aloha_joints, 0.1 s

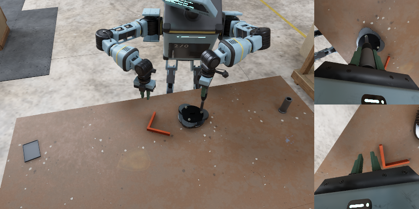R joints 132 51 -102 107 -85 84 73, 504 -258 114, 0 0 -100, 31 95 0, 23. L joints 142 17 -104 84 -70 85 -49, 546 59 201, 1 0 -100, 92 -38 1, 31. Torso joints 345. Base. Camera 1470 -141 1078, -68 -4 -73, -4 100 -1
[2.477, 0.298, -1.809, 1.462, -1.219, 1.488, -0.854, 0.28, 2.299, 0.887, -1.787, 1.864, -1.479, 1.465, 1.271, 0.21, 0.345, 0.000, 0.000, 0.000]

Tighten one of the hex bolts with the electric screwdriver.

[2.477, 0.298, -1.809, 1.463, -1.220, 1.488, -0.853, 0.17, 2.299, 0.887, -1.787, 1.865, -1.480, 1.465, 1.272, 0.21, 0.345, 0.000, 0.000, 0.000]
